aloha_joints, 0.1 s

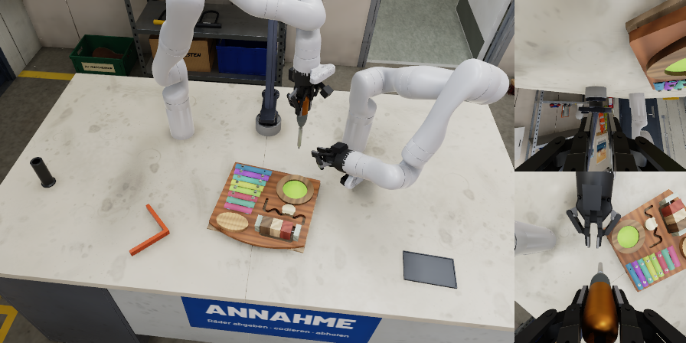R joints 41 33 -57 84 29 77 -49, 186 122 274, 1 3 -100, 76 -64 -1, 34. L joints -31 56 -29 122 -18 60 -27, 219 193 107, -64 -64 -42, 71 -70 0, 20. Camera 1191 88 1103, -65 -7 -75, -11 99 0
[-0.537, 0.983, -0.506, 2.129, -0.311, 1.042, -0.474, 0.23, 0.708, 0.574, -0.996, 1.458, 0.501, 1.348, -0.859, 0.40]

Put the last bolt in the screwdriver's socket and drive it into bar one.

[-0.551, 0.970, -0.485, 1.983, -0.292, 1.214, -0.511, 0.23, 0.564, 0.516, -1.034, 1.568, 0.468, 1.295, -0.789, 0.00]
